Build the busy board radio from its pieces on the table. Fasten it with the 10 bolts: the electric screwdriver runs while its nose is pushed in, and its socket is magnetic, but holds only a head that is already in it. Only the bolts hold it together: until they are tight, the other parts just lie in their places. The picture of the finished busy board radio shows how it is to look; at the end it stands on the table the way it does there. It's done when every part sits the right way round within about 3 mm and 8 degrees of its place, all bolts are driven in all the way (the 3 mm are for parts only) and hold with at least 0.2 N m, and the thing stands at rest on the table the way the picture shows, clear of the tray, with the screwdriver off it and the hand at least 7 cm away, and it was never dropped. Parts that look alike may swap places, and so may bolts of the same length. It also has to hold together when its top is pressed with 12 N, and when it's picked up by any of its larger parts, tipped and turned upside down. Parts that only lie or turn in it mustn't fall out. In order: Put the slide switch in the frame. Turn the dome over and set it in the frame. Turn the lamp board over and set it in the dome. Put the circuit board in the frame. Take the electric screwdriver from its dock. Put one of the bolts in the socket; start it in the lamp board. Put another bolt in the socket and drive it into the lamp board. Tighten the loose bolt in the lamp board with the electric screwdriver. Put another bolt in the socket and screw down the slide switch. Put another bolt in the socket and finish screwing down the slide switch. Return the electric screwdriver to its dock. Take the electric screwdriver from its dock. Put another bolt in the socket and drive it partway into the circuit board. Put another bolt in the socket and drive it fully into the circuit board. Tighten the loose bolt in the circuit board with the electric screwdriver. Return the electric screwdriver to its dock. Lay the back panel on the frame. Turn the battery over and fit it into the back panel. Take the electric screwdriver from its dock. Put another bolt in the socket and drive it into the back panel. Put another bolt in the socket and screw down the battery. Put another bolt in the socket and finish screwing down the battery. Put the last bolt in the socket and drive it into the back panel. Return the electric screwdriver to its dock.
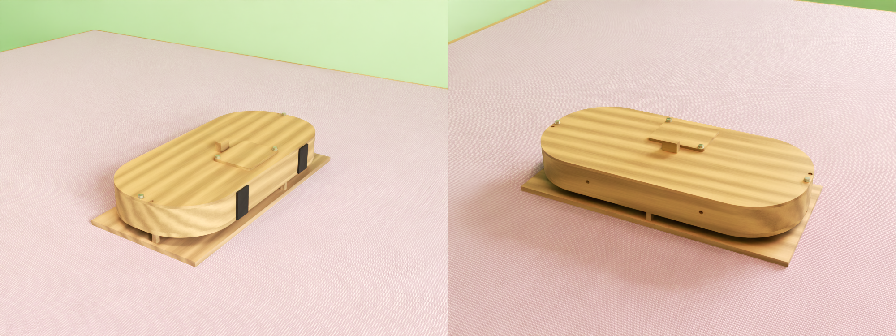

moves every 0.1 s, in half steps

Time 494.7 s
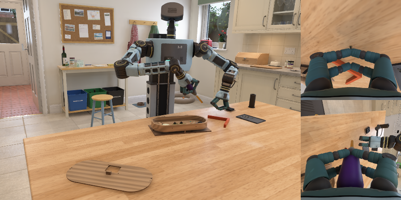C514 R567573604558573536572433520003t518490607i519509607m481511607r481489607e460539595 L613607614474596487596527503000t519504608i519495609m481494609r481506609e654545694

R529496511i501489491m501487490r501512490 L517498509511436524500
R528494509i501489491m501487490r501512490 L515498510512436525500
R530496508i501489491m501487490r501512490 L513500511513438527500
R528496509i501489491m501487490r501512490 L513500511515438526500
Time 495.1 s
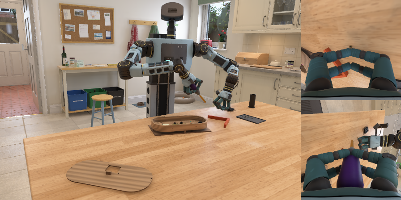C514 R572572605558573536572433520003t518490607i519509607m481511607r481489607e465540594 L616607616466592482583539540000t519504609i519495609m481494609r481506609e655543699

R529498511i501489491m501487490r501512490 L514502513516440528500
R526496510i501489491m501487490r501512490 L512502514518440529500
R526496510i501489491m501487490r501512490 L512502516518440529500
R525496509i501489491m501487490r501512490 L508502518521442529500
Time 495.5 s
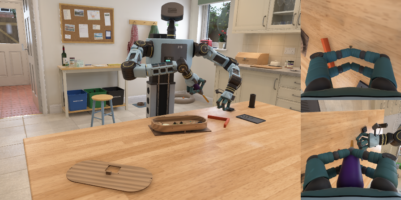C514 R578572607558573536572433520003t518490607i519509607m481511607r481489607e471541593 L619607618457587477551544573000t519504609i519495609m481494609r481506609e656540703

R525496509500500500500i501489491m501487490r501512490 L505504518521442529500
R525496509i501489491m501487490r501512490 L504504516522442531500
R525496509i501489491m501487490r501512490 L503504517525444532500
R525498509i501489491m501487490r501512490 L501502518525444532500i500504497
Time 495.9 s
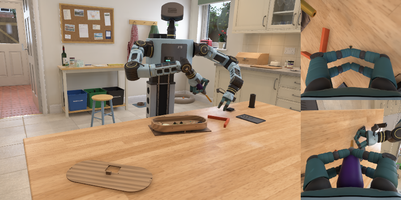C514 R583572608558573536572433520003t518491607i519509607m481511607r481489607e476541592 L620608621450582473515539591000t519504609i519495609m481494609r481506609e657537707

R526500510i501489491m501487490r501512490 L500502521528446533500t500498498m500504497r500496497
R526502510i501489491m501487490r501512490 L497502520528446533500t500497498i500505496m500505497r500495497
R526504513i501489491m501487490r501512490e529498498 L497500520528450533500t500497497m500505496r500494496
R522506511i501489491m501487490r501512489 L495498519528452533500i500506496
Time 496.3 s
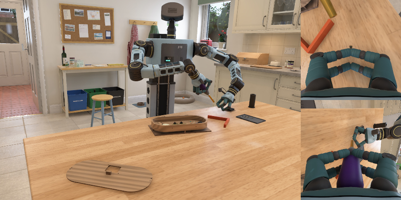C514 R589573610558573536572433520003t518491607i519509607m481511607r481489607e481542592 L620608624444577469478523595000t519504608i519495608m481494609r481505608e657533710

R520508512i501489491m501487490r501512489 L494498517526458529500
R515510510i501489491m501487490r501512490 L492498514522464527500t500498499i500503498m500503498r500496498
R510510510i501489491m501487490r501512490 L493498513519470521500r500497498
R507508508i501489491m501487490r501512490 L494498510514478517500
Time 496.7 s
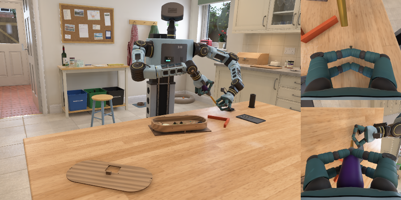C514 R592575611558573536572433520003t518491607i519509607m481511607r481489607e484542592 L619608626439572466456505590000t519504608i519496609m481494609r481506609e658531711

R505506504i501489491m501487490r501512490 L497498506509484511500
R502504503i501489491m501487490r501512490 L497498504506490506500
Ri501489491m501487490r501512490
Ri501489491m501487490r501512490
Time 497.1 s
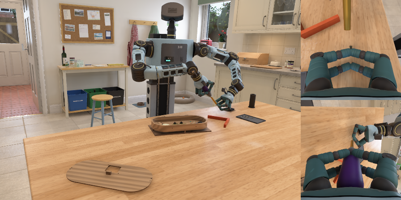C514 R592576612558573536572433520003t518491607i519509607m481511607r481489607e485543593 L619608627439571465451500587000t519504609i519496609m481494609r481506609e658530712

Ri501489491m501487490r501512490 L497498502
Ri501489491m501487490r501512490
Ri501489491m501487490r501512490
Ri501489491m501487490r501512490
Ri501489491m501487490r501512490
Ri501489491m501487490r501512490
Ri501489491m501487490r501512490
R499500503i501489491m501487490r501512490
R501504506i501489491m501487490r501512490
R506510510i501489491m501487490r501512490
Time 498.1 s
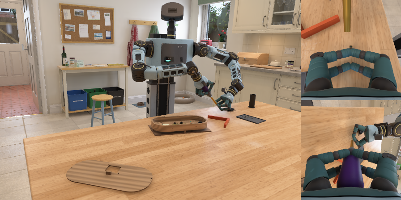C514 R593577612558573536572433520003t518491607i519509607m481511607r481489607e485543593 L618608627439571465451500587000t519504609i519496609m481494609r481506609e658530711

R511514515i501489491m501487490r501512490
R513516518i501489491m501487490r501512490
R510514517i501489491m501487490r501512490
R508510514i501489491m501487490r501512490
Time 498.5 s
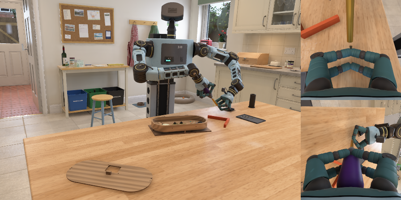C514 R595580615558573536572433520003t518491607i519509607m481511607r481489607e487544594 L619608627438571465451500587000t519504609i519496609m481494609r481506609e658530711

Ri501489491m501487490r501512490 Li500503497
R502502503i501489491m501487490r501512490
Ri501489491m501487490r501512490
R499500503487484493500i501489491m501487490r501512490
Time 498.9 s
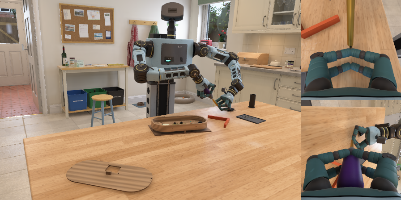C514 R596581615558573536572433520003t518491607i519509607m481511607r481489607e488545594 L618608627439571465451500587000t519504608i519495608m481494609r481506609e658530711

R499498503466458480500i501489491m501487490r501512490
R499498503447438470500i501489491m501487490r501512490
R499498503439430465500i501489491m501487490r501512490
R498498501449442471500i501489491m501487490r501512490
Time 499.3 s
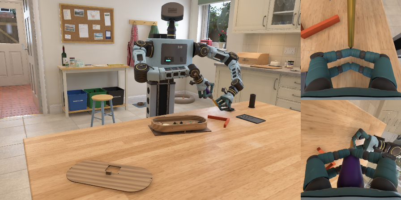C514 R596581615558574534547435560003t519491607i519509607m481511607r481489607e488544594 L618608627438571465451500587000t519504608i519495608m481494609r481506609e658530711

R498498501470466483500i501489491m501487490r501512490
R498498501503504501500i501489491m501487490r501512490
R498498501540546521500i501489491m501487490r501512490e503500501
R497498502567578538500i501489491m501487490r501512490 Lt500499499
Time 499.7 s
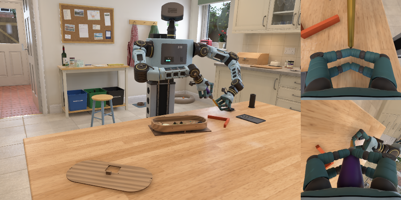C514 R596581615558574535551434555003t519491607i519509607m481511607r481489607e488544593 L619608627438571465451500587000t519504608i519495608m481494609r481506609e658530712

R497496502583596545500i501489491m501487490r501512490
R497498504586600548500i501489491m501487490r501512490
R497498504586600548500i501489491m501487490r501512490
R497498504570582539500i501489491m501487490r501512490
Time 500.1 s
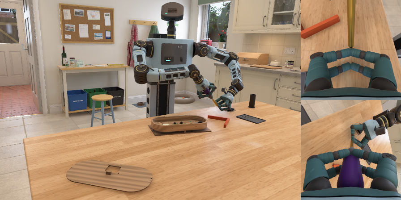C514 R596581616558572537580441490003t519491607i519509607m481511607r481489607e488546595 L618608627438571465451500587000t519504608i519495608m481494609r481506609e658530711

R497498502543550524500i501489491m501487490r501512490 Lt500498499i500503498
R498500501505506502500i501489491m501487490r501512490
R500500500470464483500i501489491m501487490r501512490
R501500502446438469500i501489491m501487490r501512490e507486492 Lr500496497
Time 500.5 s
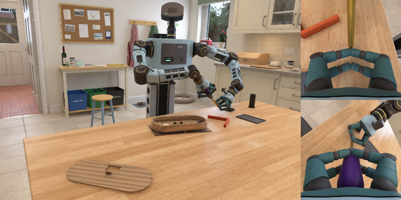C514 R597581616559571538581448472003t519491607i519509607m481511607r481489607e488547595 L618608627439571465451500587000t519504609i519495609m481494609r481506609e658530711

R499498503437428466500i501489491m501487490r501512490 L498496501i500504497m500504497
R499498503449442471500i501489491m501487490r501512490
R497496502470466483500i501489491m501487490r501512490 Lt500497498
Ri501489491m501487490r501512490 Li500505496m500505496r500495496
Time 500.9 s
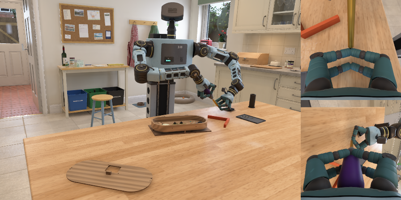C514 R597581616558573536572433519003t519491607i519509607m481511607r481489607e489545594 L619608627438571465451500587000t519504609i519495609m481494609r481506609e658530711

R496496500i501489491m501487490r501512490 Lt500496497i500506496m500506496r500494496
Ri501489491m501487490r501512490
Ri501489491m501487490r501512490 Li500507495m500507495r500493495
Ri501489491m501487490r501512490 Lt500495496i500508494
Ri501489491m501487490r501512490 Lm500508494r500492494
Ri501489491m501487490r501512490 Li500509493
Ri501489491m501487490r501512490 Lt500494495m500509493r500491493
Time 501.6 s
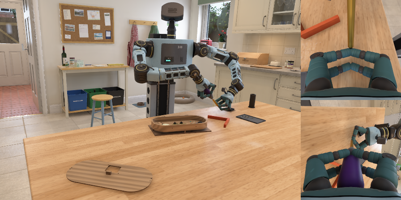C514 R597581616558573536572433520003t519491607i519509607m481511607r481489607e489545594 L619608627438571465451500587000t519504609i519495609m481494608r481505608e658530711

Ri501489491m501487490r501512490 Li500510492
Ri501489491m501487490r501512490
Ri501489491m501487490r501512490 Lt500495496i500508494m500508494r500492494
R496496500i501489491m501487490r501512490 Lt500497497i500505496m500505496r500495496
R496494500i501489491m501487490r501512490 Lt500498499i500503498m500503498r500497498
Ri501489491m501487490r501512490
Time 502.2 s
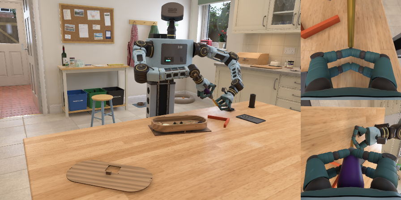C514 R596581616558573536572433520003t519491607i519509607m481511607r481489607e488545594 L619608627438571465451500587000t519504608i519496608m481494608r481505608e658530711

R496496500i501489491m501487490r501512490
Rr501512490
Rr501512490
Rr501512490
Rr501512490
Rr501512490
Rr501512490
Rr501512490
R495494498r501512490
R492492498r501512490
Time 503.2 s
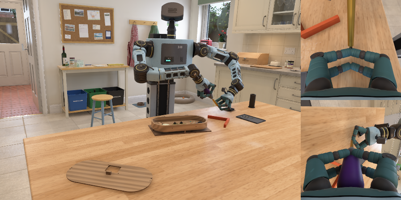C514 R596581616558573536572433520003t519491607i519509607m481511607r481489607e488545594 L619608627438571465451500587000t519504609i519496609m481494609r481506609e658530711

R487486493r501512490
R483482491r501512490
R481480487r501512490
R485480486r501512490 L497500502
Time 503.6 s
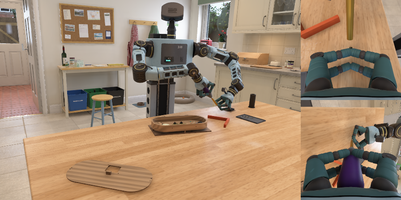C514 R594578614558573536572433520003t519491607i519509607m481511607r481489607e486544593 L619608627438571465451500587000t519504609i519496609m481494609r481506609e658530711

R488484486r501512490
R490488487r501512490
Rr501512490
Rr501512490
